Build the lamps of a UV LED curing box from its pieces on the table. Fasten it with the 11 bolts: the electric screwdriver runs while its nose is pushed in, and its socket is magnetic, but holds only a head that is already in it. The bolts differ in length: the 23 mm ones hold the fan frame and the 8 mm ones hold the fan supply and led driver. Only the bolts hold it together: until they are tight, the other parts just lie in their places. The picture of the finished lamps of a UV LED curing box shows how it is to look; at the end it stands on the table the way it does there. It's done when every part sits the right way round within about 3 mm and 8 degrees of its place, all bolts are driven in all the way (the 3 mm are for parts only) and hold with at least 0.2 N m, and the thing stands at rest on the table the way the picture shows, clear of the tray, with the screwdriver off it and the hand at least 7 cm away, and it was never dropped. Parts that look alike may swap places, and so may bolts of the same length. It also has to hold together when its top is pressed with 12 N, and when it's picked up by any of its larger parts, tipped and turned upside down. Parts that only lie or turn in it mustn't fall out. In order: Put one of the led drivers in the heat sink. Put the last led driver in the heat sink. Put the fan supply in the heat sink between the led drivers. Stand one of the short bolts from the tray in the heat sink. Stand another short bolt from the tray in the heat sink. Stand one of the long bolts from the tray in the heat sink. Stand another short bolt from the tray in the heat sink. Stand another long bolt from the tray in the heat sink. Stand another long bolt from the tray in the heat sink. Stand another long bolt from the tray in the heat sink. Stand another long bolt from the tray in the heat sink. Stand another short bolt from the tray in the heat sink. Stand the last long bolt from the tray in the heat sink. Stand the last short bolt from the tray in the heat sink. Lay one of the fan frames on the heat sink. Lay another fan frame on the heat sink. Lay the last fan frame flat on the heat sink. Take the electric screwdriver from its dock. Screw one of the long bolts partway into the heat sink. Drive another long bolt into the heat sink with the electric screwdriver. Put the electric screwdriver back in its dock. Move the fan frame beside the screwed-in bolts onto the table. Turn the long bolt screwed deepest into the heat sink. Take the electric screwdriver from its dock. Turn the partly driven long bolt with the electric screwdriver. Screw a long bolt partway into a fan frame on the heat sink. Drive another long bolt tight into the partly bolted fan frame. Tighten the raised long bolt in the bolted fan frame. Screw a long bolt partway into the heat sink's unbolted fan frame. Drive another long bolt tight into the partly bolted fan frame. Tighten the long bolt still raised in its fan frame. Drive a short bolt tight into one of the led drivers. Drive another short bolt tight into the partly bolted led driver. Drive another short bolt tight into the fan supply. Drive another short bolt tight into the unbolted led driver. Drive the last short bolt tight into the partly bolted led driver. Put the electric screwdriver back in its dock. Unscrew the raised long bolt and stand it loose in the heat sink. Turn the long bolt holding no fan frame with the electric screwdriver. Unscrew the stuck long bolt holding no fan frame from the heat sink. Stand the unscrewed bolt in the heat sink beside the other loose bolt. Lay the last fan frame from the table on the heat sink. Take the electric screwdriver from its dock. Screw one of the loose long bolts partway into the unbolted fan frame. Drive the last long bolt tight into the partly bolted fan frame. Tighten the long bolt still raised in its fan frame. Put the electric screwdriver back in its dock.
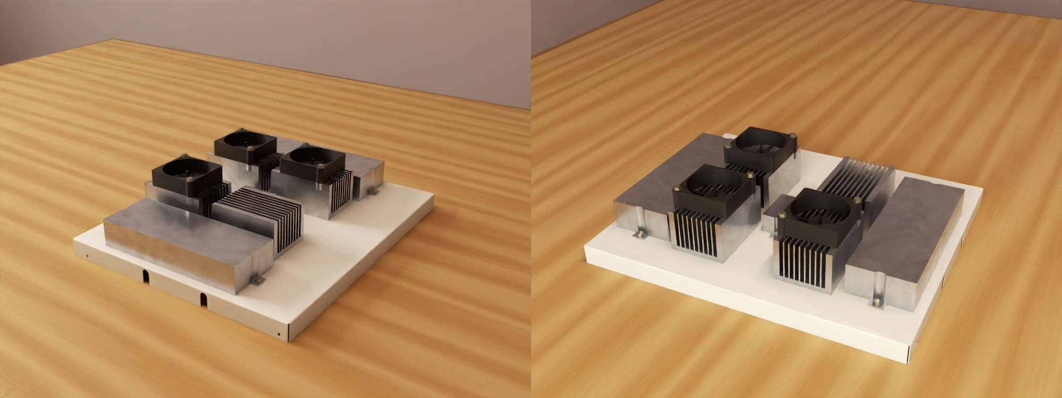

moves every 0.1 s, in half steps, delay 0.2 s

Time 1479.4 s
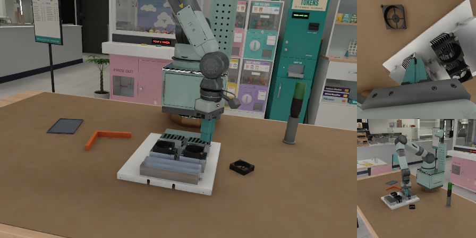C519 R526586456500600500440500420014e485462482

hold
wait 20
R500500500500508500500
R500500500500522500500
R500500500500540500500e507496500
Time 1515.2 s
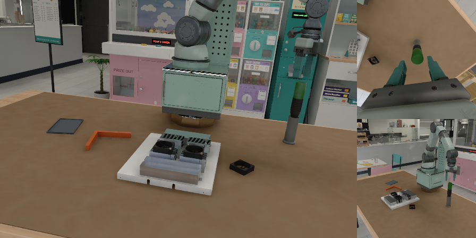C519 R613542509499600500582501558056e556431533

hold
hold
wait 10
R500510500
R500526500
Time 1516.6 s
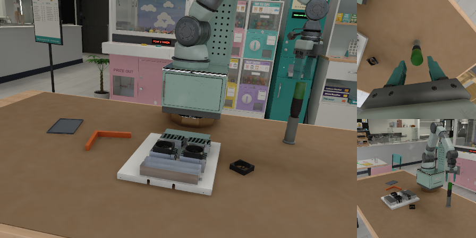C519 R613542509500600500582500557056e556431533

R500546500
R500560500
R500566500
R502566499
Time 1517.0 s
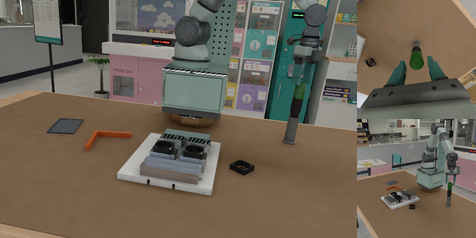C519 R613551509500600500582500557056e560434530

R502562499
R502548499
R500532500
hold
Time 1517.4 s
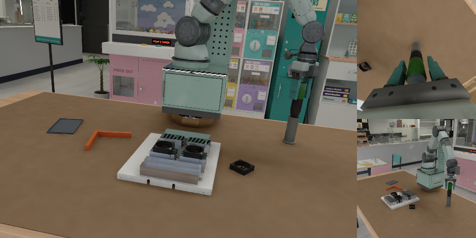C519 R614563509500600500582500557056e567440527

R500502500
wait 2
R500500500
R500502500
R500506500
R498510501
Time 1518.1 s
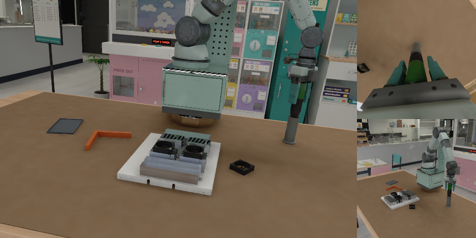C519 R614565509500600500582500557056e568441527

R498510501
R500510500
R500508500
R500508500
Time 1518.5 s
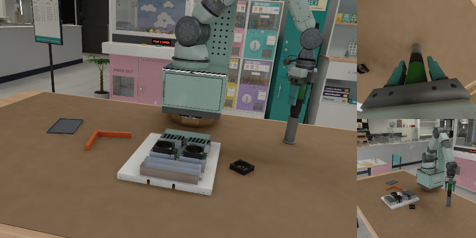C519 R614566509500600500582500557056e569442526

R500500500
hold
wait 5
R500500500500500500460
R500500500500500500460
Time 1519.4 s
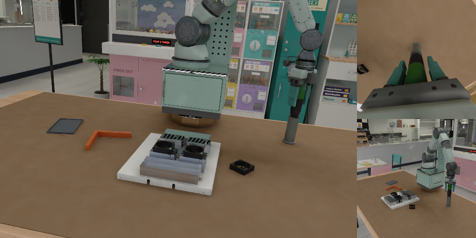C519 R614567509500600500582500557056e569442526

R500500500500500500460
R500500500500500500462
hold
hold
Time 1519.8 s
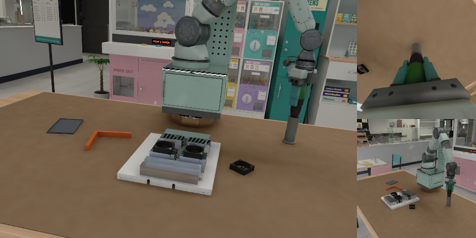C519 R613567509499600500582501557037e569442526

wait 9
R500484500
R500462500
R502430499
R503408501
R503392501
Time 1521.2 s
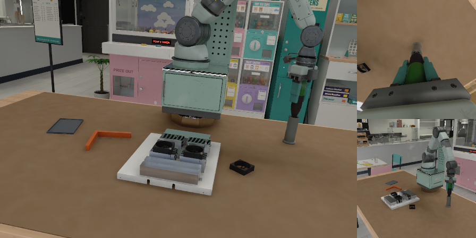C519 R614560509500600500582500557037e565439528

R501392502
R489404481500516500500
R472426451500540500500
R452454426500560500500
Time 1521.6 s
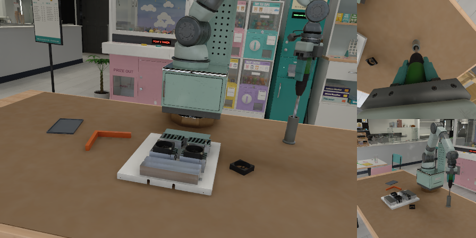C519 R613539508500600500584500554037e554430533

R437472415500572500500
R429488418500576500500
R425492415500580500500
R421494420500578500500
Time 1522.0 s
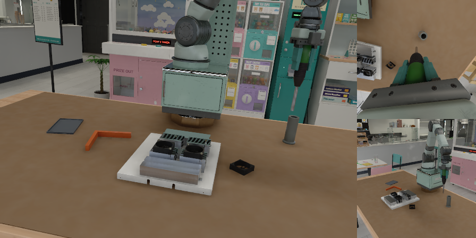C519 R601532492500600500600500509037e547427532

R419494427500578500500e472496483
R413496433498578501500
R411496437498580501500
R409498441498578501500
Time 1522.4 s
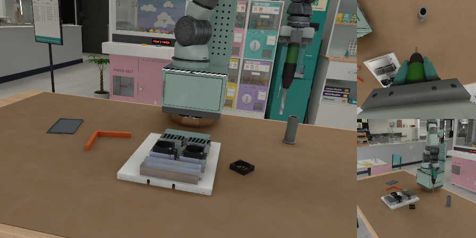C519 R585532477500600500589500455037e542426528

R408500444500578500500
R403504450500578500500
R400506457500580500500
R401508466500578500500
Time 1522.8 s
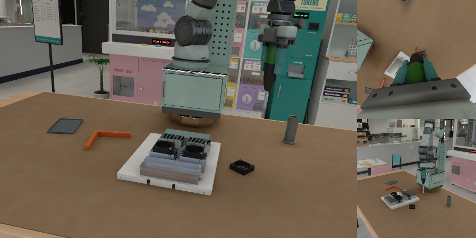C519 R565532465500600500550500414037e538426526

R398510468500580500500
R400514474500578500500
R400516481499578503500
R407518488499572503500
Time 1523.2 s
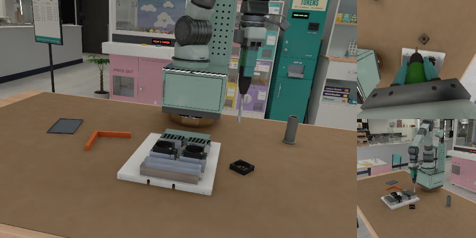C519 R545535459501600500496500400037e535426522

R419522495500562500500
R440526497500546500500
R462528497500528500500
R483520500500512500500
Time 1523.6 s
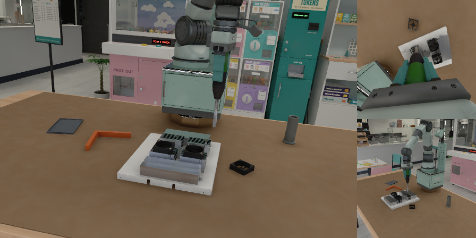C519 R528540457500600500453500412037e533428518

R494510499
R500506500
R502504499
R502504499
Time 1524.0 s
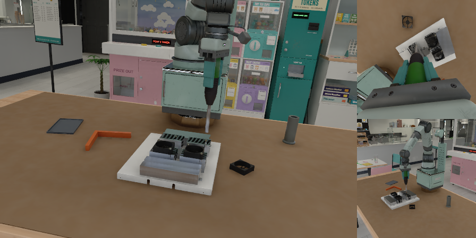C519 R526543457500600500448500415037e533429516

R502504499
hold
hold
hold
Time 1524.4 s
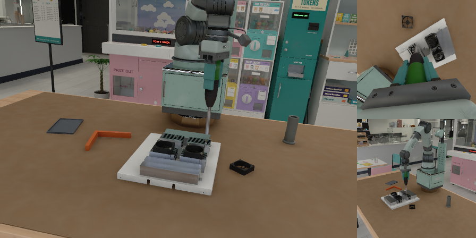C519 R526545456500600500448500414037e534429515

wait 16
R500500500
R501502502
R501506502
R500508500
R500510500
R500510500
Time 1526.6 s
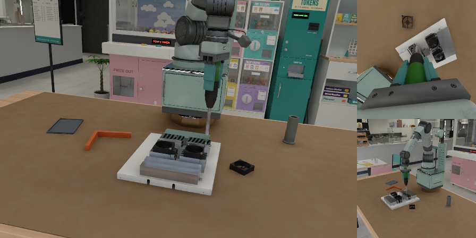C519 R526546457500600500448500414037e534430514

R500510500
R499508498
R498508501
R498508501
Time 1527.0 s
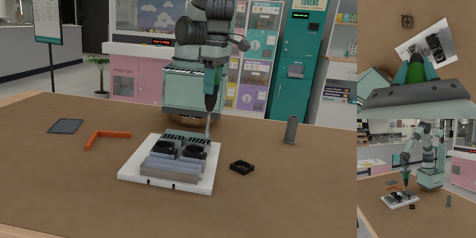C519 R526548457500600500448500414037e534431512

R498508501
R500496500
hold
hold
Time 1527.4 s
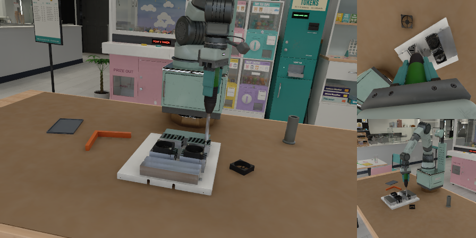C519 R526550457501600500448500415037e534431512

R500500500
hold
hold
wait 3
R499500498
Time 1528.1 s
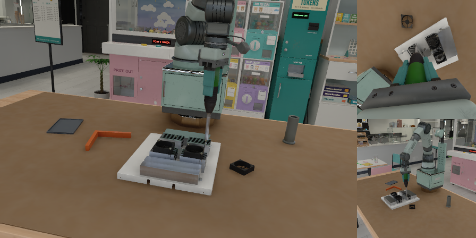C519 R526549457500600500448500414037e534431512

hold
hold
R499498498
R499498498500502500500
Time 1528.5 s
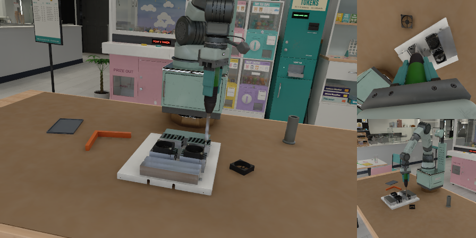C519 R526549456500600500448500415037e534431512

hold
hold
R500500500
hold
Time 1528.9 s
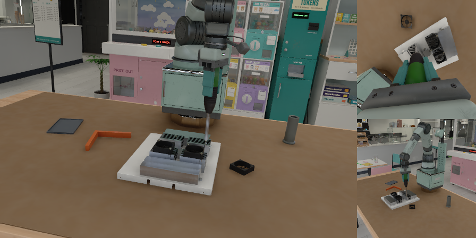C519 R526549456501600501447501415037e534431511

R501500502498500501500
hold
hold
R500498500
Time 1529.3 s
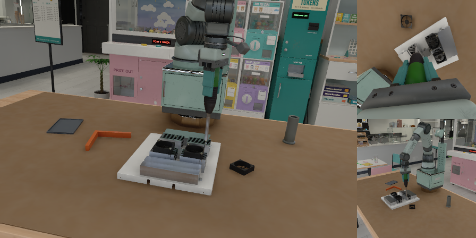C519 R526549456500600500447500415037e535431512

hold
hold
hold
hold
